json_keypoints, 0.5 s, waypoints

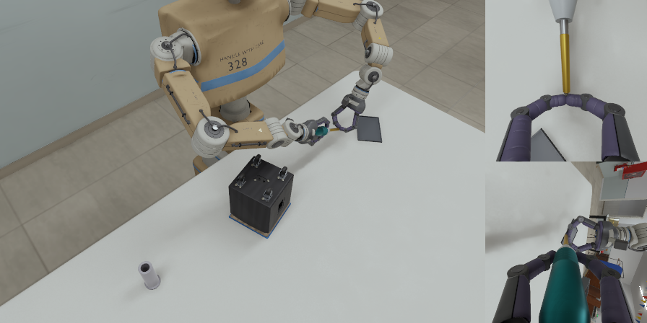R 378 105 131, 2 86 -51, 2 51 86, 25, tips 0 -22 146, 0 20 146. L 380 216 62, 0 -50 -86, -100 0 0, 0, tips 0 7 130, 0 -6 131. Base. Camera 875 -719 1038, -49 43 -76, 67 74 -2
{"right": {"points": [375.2, 1.7, 191.3, 377.3, 93.7, 111.0, 378.3, 116.6, 150.1], "thumb": [0.0, -21.7, 146.0], "index": [0.0, 20.2, 145.9]}, "left": {"points": [379.5, 276.2, 166.0, 369.6, 215.8, 62.3, 389.6, 215.8, 62.4], "thumb": [0.0, 7.0, 129.8], "index": [0.0, -6.0, 130.6]}, "base": [0.0, 0.0, 0.000]}

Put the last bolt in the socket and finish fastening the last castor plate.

{"right": {"points": [375.5, 2.1, 191.1, 380.0, 98.2, 117.7, 376.3, 113.5, 144.0], "thumb": [0.0, 5.2, 133.6], "index": [0.0, -16.6, 124.9]}, "left": {"points": [379.7, 276.0, 165.9, 369.8, 215.6, 62.2, 389.8, 215.6, 62.2], "thumb": [0.0, 1.5, 125.6], "index": [0.0, 4.0, 124.3]}}
